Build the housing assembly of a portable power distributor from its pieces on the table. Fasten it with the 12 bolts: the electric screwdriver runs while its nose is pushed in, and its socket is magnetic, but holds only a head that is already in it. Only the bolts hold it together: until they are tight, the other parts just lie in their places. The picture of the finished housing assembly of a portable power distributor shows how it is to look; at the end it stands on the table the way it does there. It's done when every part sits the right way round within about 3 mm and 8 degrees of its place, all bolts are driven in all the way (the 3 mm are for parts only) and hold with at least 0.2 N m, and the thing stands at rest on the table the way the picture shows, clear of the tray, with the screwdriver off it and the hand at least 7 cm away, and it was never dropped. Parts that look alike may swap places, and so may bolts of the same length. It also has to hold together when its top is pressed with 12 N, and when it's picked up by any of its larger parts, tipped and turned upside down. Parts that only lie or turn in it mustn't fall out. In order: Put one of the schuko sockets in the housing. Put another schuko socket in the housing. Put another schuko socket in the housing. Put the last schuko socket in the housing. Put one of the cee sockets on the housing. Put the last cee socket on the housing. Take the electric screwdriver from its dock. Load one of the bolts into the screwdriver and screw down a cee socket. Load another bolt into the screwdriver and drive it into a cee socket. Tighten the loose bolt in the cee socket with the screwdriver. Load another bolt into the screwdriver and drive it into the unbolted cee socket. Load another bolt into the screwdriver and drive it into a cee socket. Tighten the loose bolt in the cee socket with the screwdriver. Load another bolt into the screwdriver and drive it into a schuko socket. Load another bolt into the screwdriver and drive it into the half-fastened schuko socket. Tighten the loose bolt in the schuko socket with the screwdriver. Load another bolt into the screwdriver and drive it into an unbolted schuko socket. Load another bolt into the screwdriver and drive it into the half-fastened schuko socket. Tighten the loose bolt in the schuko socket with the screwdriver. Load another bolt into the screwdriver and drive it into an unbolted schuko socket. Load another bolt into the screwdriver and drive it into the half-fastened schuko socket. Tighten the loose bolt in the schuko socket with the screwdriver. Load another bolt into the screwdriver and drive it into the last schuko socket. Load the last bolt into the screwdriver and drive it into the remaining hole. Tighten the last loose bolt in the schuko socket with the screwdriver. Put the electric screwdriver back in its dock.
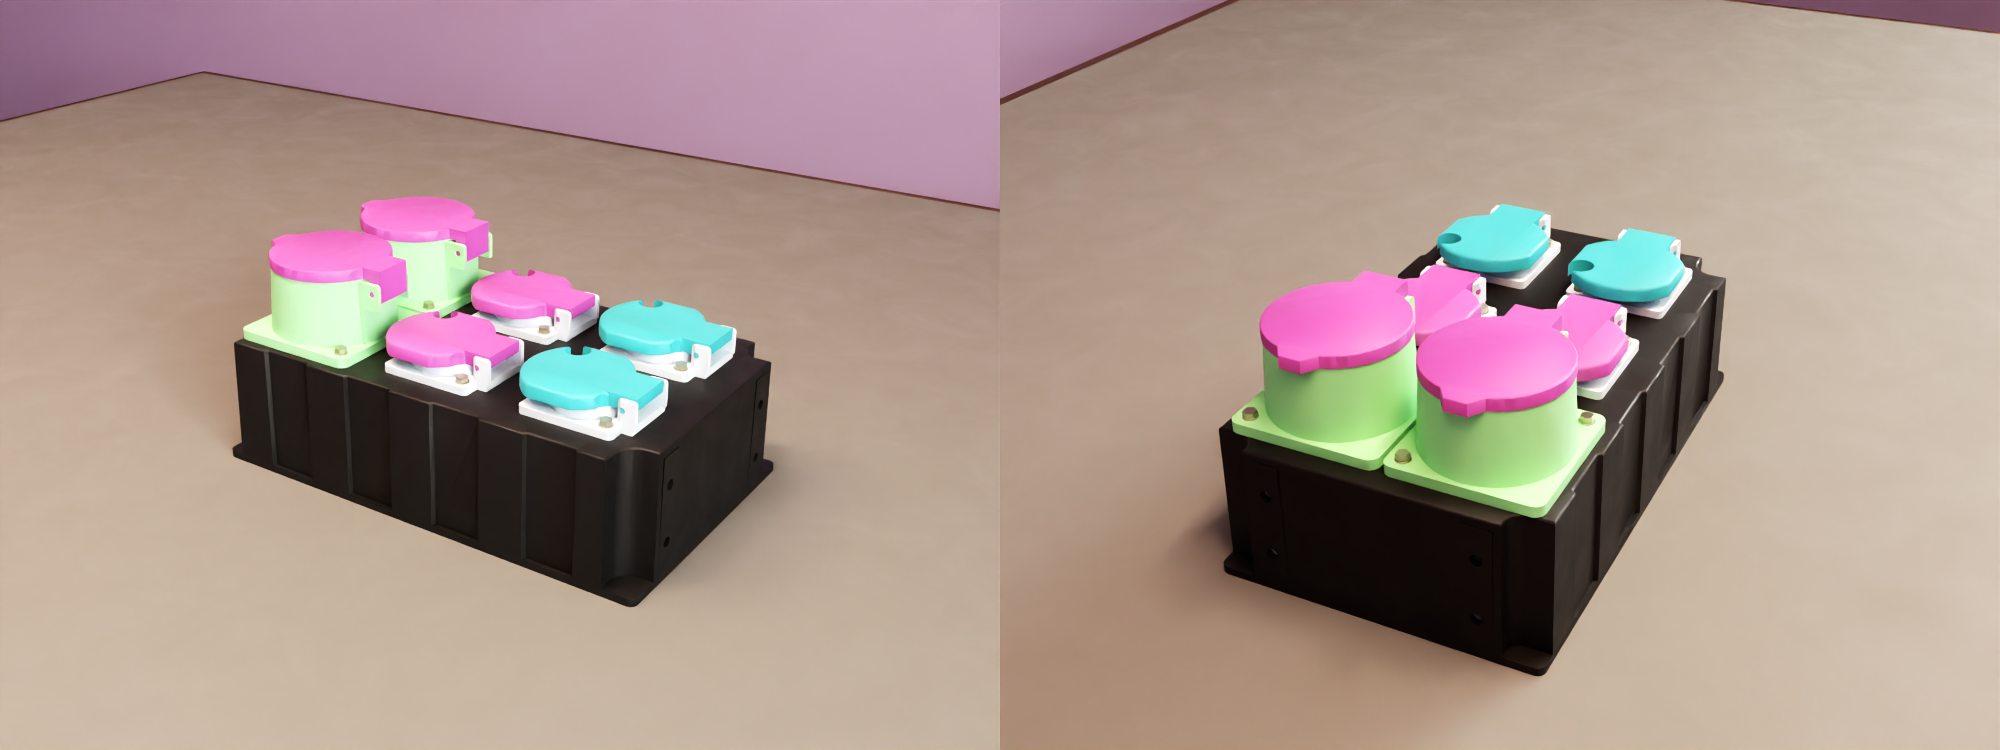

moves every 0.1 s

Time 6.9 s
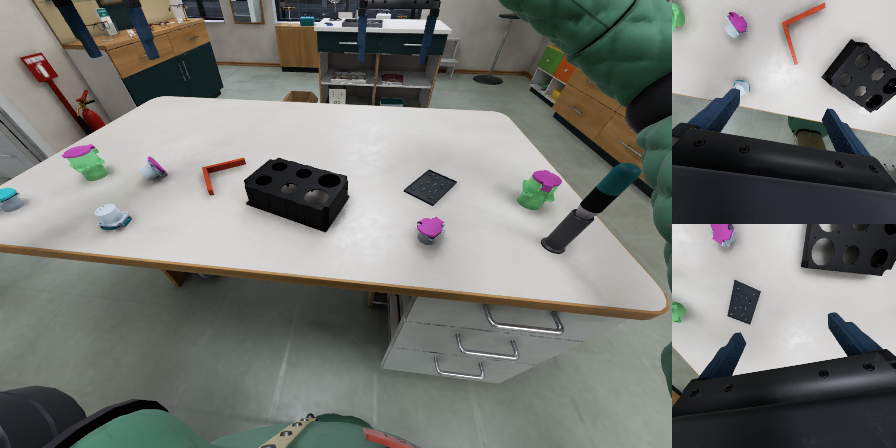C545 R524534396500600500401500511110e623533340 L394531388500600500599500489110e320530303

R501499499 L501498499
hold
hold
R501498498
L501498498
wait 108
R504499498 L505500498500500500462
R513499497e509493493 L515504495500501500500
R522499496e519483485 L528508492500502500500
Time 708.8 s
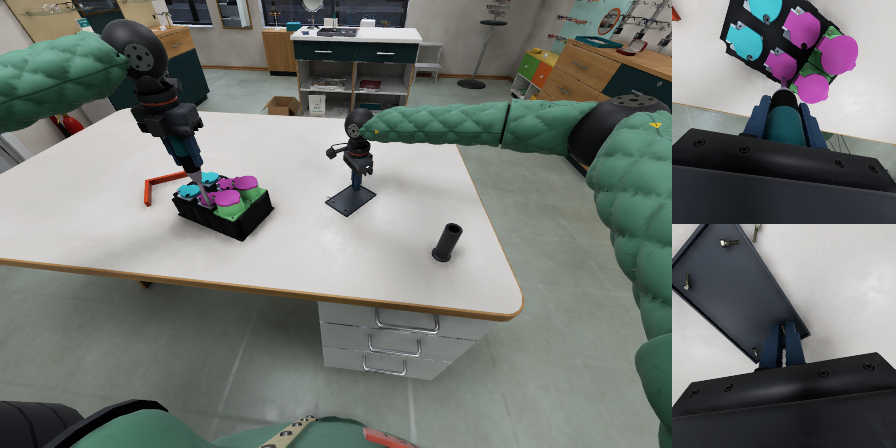C545 R512631417500600500458500591006e614548346 L410581374499600501599501488036e314547296

R499499497500500500505
hold
R501498499500500500494
hold
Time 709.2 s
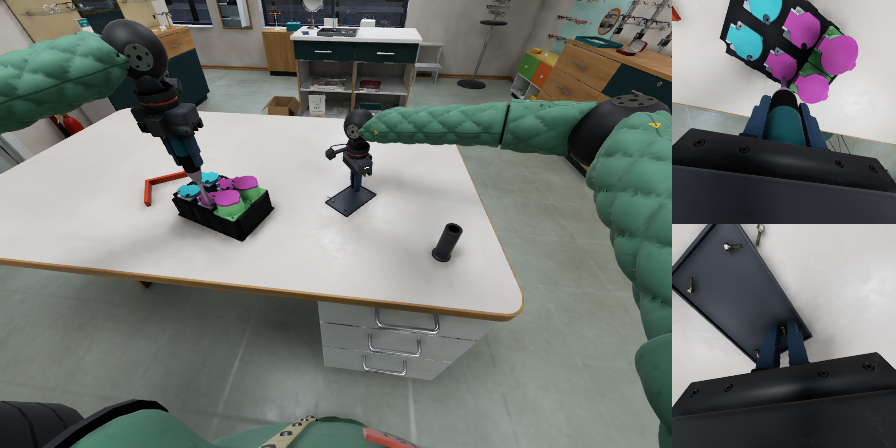C545 R512632416500600500458501591014e614548346 L410581374499600501599501488036e314547296

R502498500
R503499500500500501497
R504499501
R504499500
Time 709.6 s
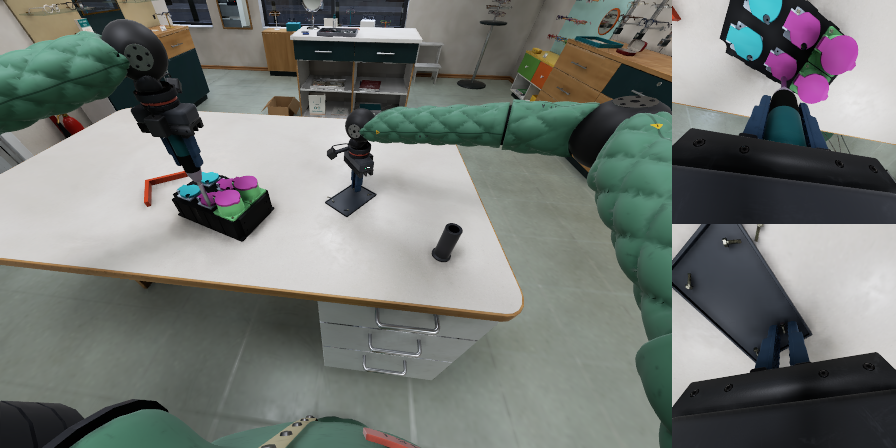C545 R513632417500600499458500591011e615548346 L410581374499600501599501488036e314547296

R502500500
hold
R500500499
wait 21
R502499499
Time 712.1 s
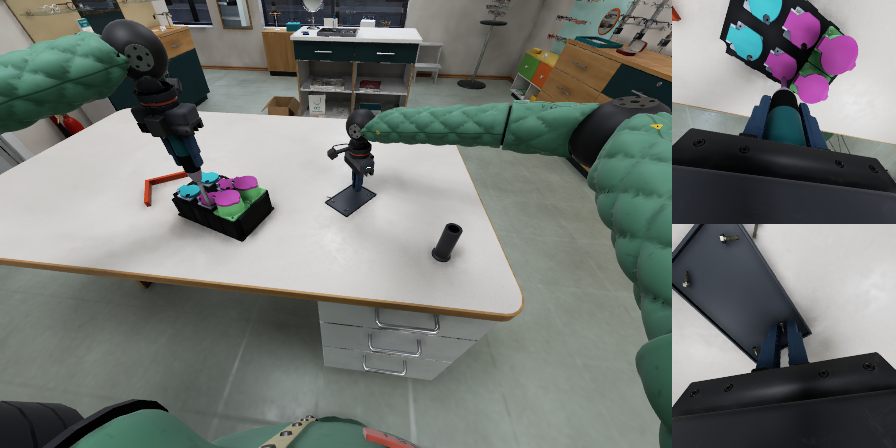C545 R513632417500600500458500591011e615549346 L410581375499600501599501488036e314547296

R503498499
R503497500
R502498499
R501499499
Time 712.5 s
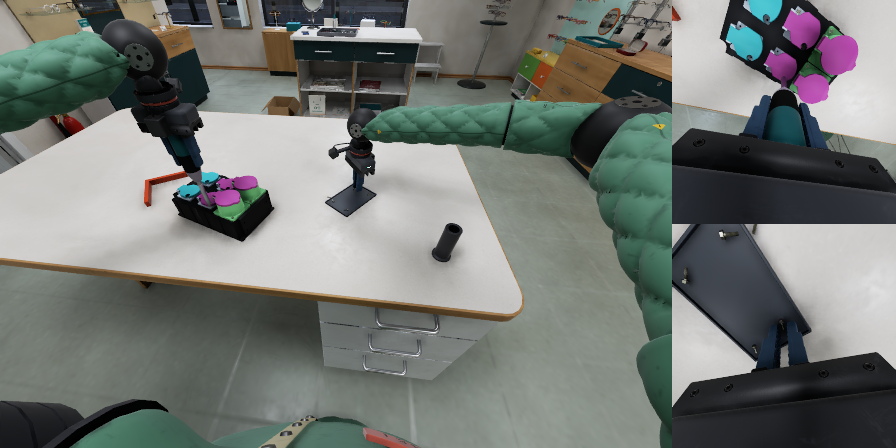C545 R514632417500600499458500591011e615549345 L410581374499600501599501488036e314547296

R500500499
R500500499
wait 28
R501500499500500500497
R501500499500500500497
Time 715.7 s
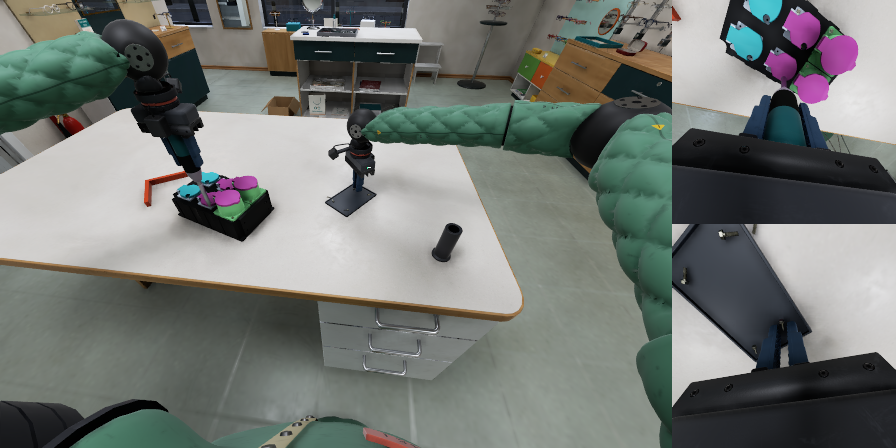C545 R514632417500600500458500591011e615549345 L410581375499600501599501488036e314547296

R501500499500500500497
R501500499500500500497
hold
hold
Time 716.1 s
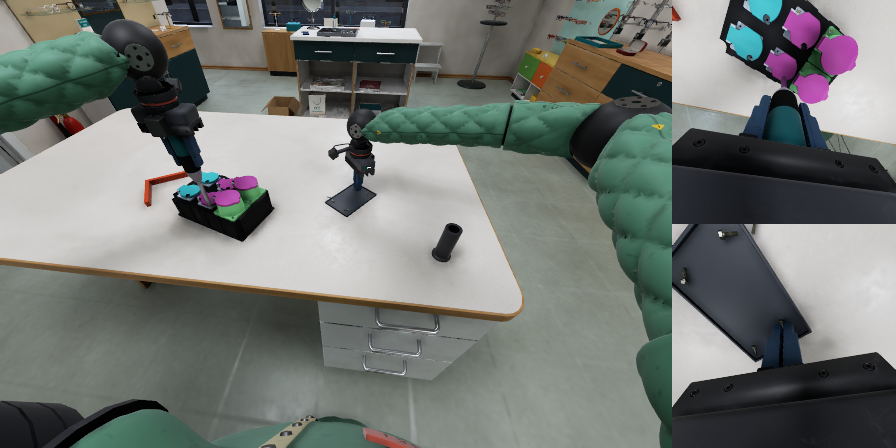C545 R514632417500600500458500591002e615549345 L410581375499600501599501488036e314547296

R500495498500501501500 L501493499
R499486498501502504497 L502481499e503493506
R497475499502504510504 L505469501
R494467499503507516500 L513464504
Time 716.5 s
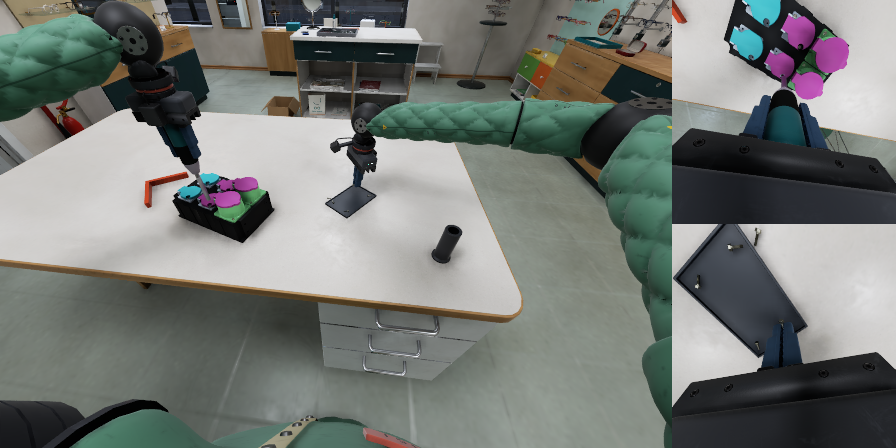C546 R513626417490600502462495592002e619548343 L412574375500600500599500488036e315546297

R492466499504510520500 L522468508
R491465499504512524500 L532474515e523488538
R490465498504513527500 L539481519
R490465498503512528500 L543484522
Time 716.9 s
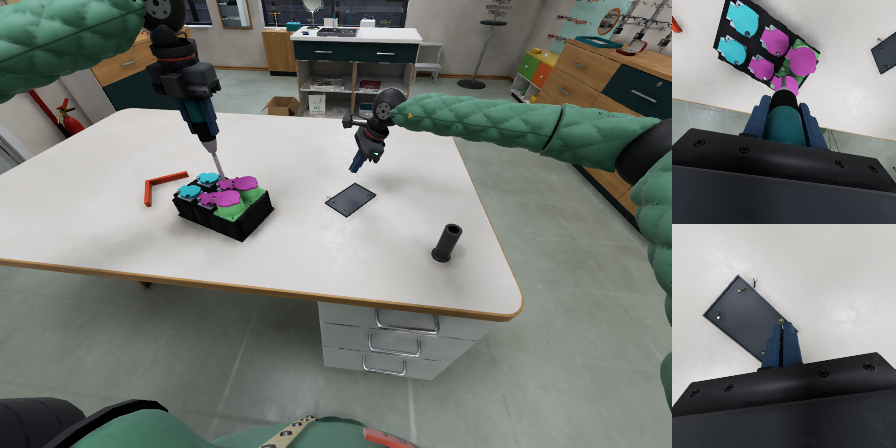C546 R508611417458590512483479596002e632553336 L425564382499600500599501488036e323540311

R489464498502511528500 L544485521e533489543
R488465497500511528500e520528484 L544485521
R486469495499510528500 L544484520
R480473492499509529500 L545485521
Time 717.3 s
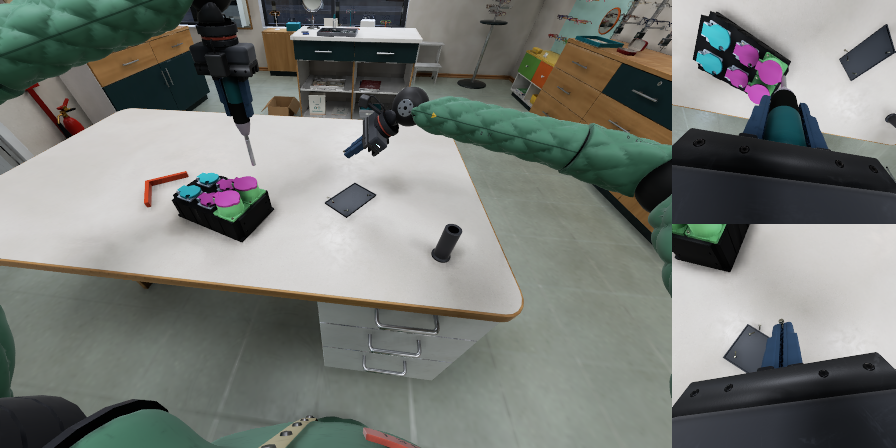C546 R502597415429567521507478597002e642562328 L444558391499600500599501488036e337534327

R476483489498508529500 L544488521
R472486487497508530500 L545486522
R471488487497506529500e495550494 L545486521e543490533
R471489489497504528500 L544486520
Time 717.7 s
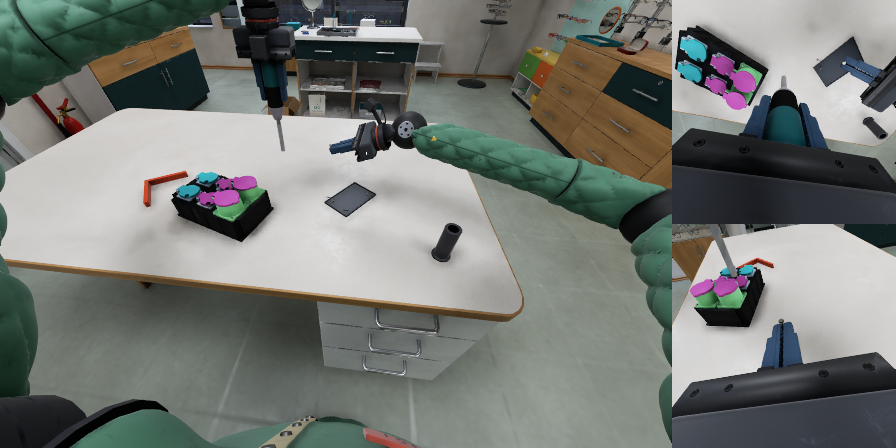C546 R490591411410534527524489596002e643578323 L462553401499600500599501488036e353529341

R473490493497503525500 L542487519
R476492498497503520500 L540487518
R480496501498502514500 L534490515
R486498501 L525494511e527496515
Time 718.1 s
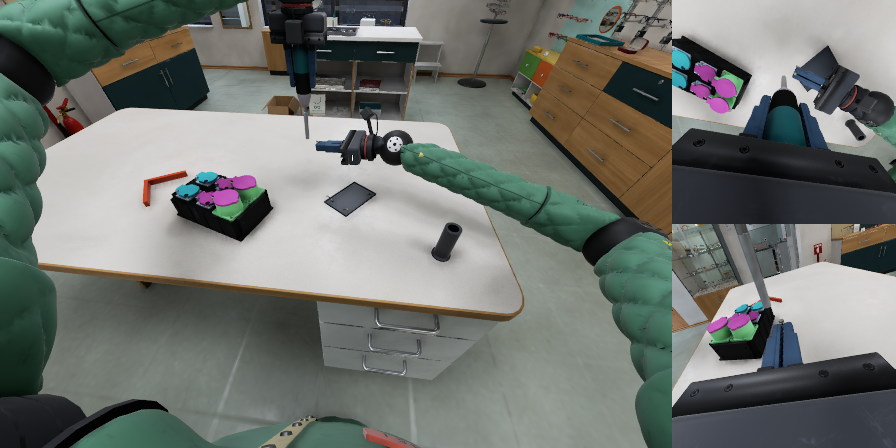C546 R481589410405512529529500596002e637595323 L478549409499600500599501488036e368525351

R492499500500500503500 L516498507
L507500502
L502501500
hold
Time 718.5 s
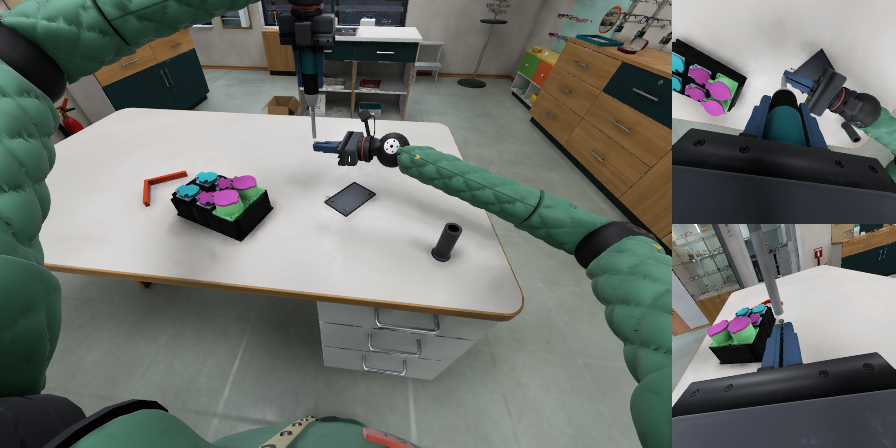C546 R480589411405510529529500596002e635598323 L481550411500600501599501488036e372525353

R500498499
hold
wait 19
L501499498
L501501498
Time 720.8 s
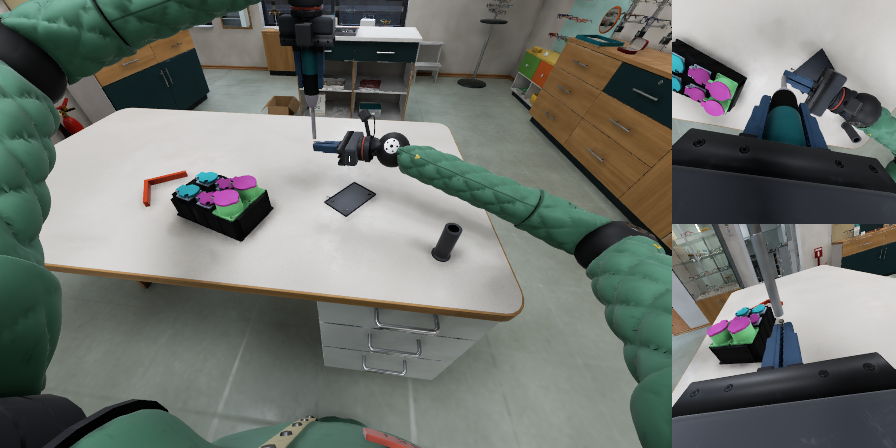C546 R480589411405510528529500596002e635598323 L481551410500600500599500488036e372525353

L500501499
L500501499
hold
L501500498
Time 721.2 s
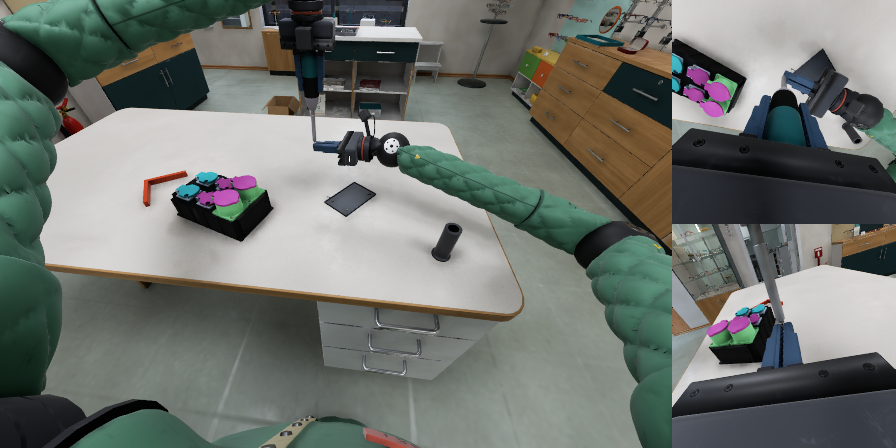C546 R480589411405510528529500596002e635598323 L481552411500600500599500488036e372526353

L501500498
L500502499
L500503499
L500504499
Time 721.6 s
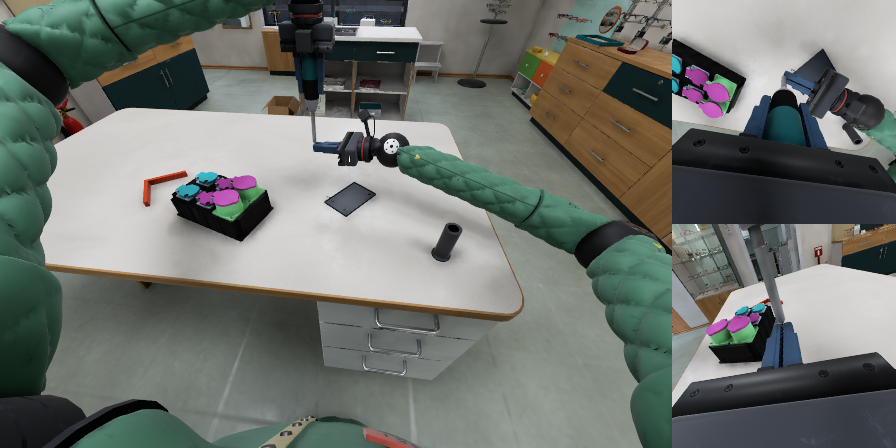C546 R480589411405511528529500596002e635598323 L480553411500600501599500488036e372526353

L501503498
L501503499
hold
L501502499
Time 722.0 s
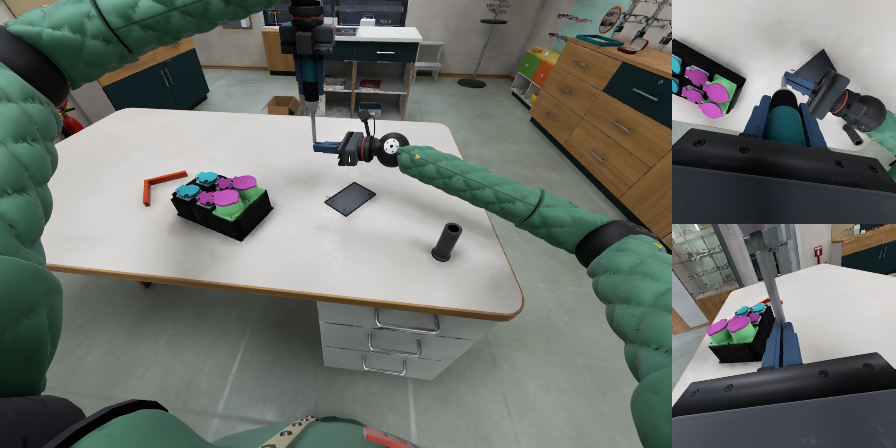C546 R480589411405511528529500596002e635598323 L481554411499600500599501488036e372527353

hold
hold
L500500499
L501498498
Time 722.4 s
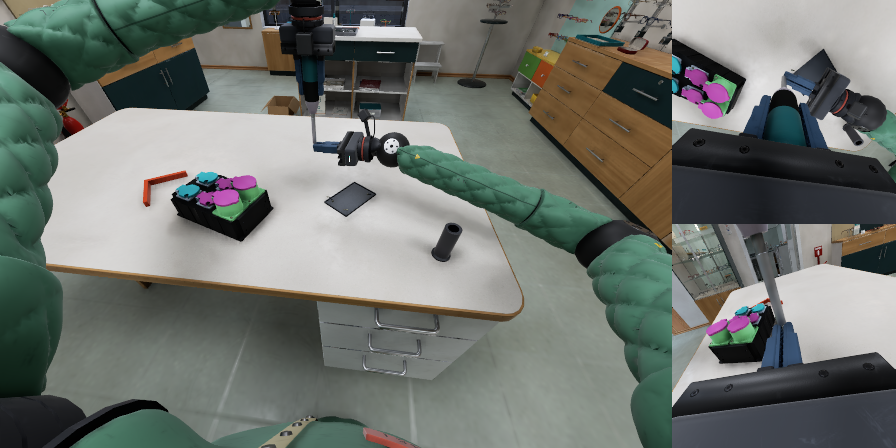C546 R480589411405511529529500596002e635598323 L481554411500600500599500488036e372527353

L501497498
hold
hold
L500499499
hold
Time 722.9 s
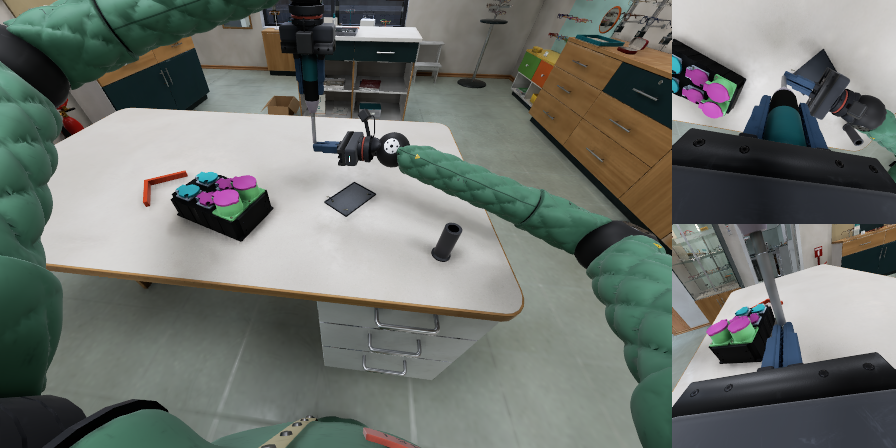C546 R480589411405511528529500596002e635598323 L481554410499600501599501488036e372527353

hold
hold
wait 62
R500498499500501500514
R500498499500501500509
